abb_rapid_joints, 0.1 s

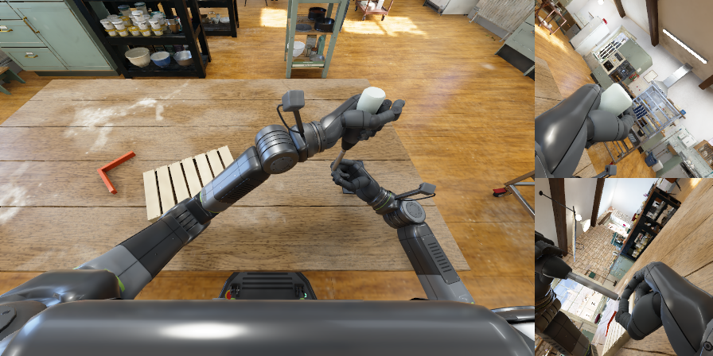R joints -12 34 2 114 132 -43 5, 372 -170 925, -4 98 21, 100 4 -1, 0, tips 18 41 106, 19 53 107, 6 45 63, -10 43 56, -22 42 51. L joints 44 0 -52 113 41 -33 87, 349 -233 1113, -36 -93 8, -93 35 -14, 0, tips 36 -63 103, 20 -35 72, 5 -34 71, -9 -29 67, -21 -28 66. Torso joints 248. Base. Head 0 53. Camera 103 -2 1322, 53 0 -85, 0 -100 0
T_ROB_R: MoveAbsJ [-12.0,34.2,2.5,114.3,131.8,-43.0,4.9], vmax, fine, tool0;
T_ROB_R: g_MoveTo 0.0;
T_ROB_R: Set_thumb [18.3,40.7,105.6];
T_ROB_R: Set_index [19.0,53.1,107.3];
T_ROB_R: Set_middle [6.2,44.9,62.9];
T_ROB_R: Set_ring [-9.8,43.4,55.8];
T_ROB_R: Set_little [-21.6,42.1,50.7];
T_ROB_L: MoveAbsJ [43.8,0.2,-51.6,113.4,40.5,-33.1,87.0], vmax, fine, tool0;
T_ROB_L: g_MoveTo 0.0;
T_ROB_L: Set_thumb [35.5,-63.2,102.8];
T_ROB_L: Set_index [19.6,-35.4,71.5];
T_ROB_L: Set_middle [5.2,-34.0,71.2];
T_ROB_L: Set_ring [-8.8,-29.1,67.1];
T_ROB_L: Set_little [-21.1,-28.1,66.3];
Set_torso [248.2];
Set_base [0.0,0.0,0.0];
Set_head [0.1,53.3];

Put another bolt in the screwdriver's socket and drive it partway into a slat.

T_ROB_R: Set_thumb [19.1,45.0,102.9];
T_ROB_R: Set_index [19.7,48.2,104.4];
T_ROB_R: Set_middle [6.1,44.5,63.5];
T_ROB_R: Set_ring [-10.0,43.5,55.7];
T_ROB_R: Set_little [-21.2,42.1,50.7];
T_ROB_L: MoveAbsJ [43.5,0.7,-51.8,113.6,40.6,-33.0,86.6], vmax, fine, tool0;
T_ROB_L: Set_thumb [34.0,-65.3,101.7];
T_ROB_L: Set_index [21.5,-45.3,54.9];
T_ROB_L: Set_middle [5.0,-44.0,55.2];
T_ROB_L: Set_ring [-10.8,-43.2,53.3];
T_ROB_L: Set_little [-22.3,-41.1,46.3];
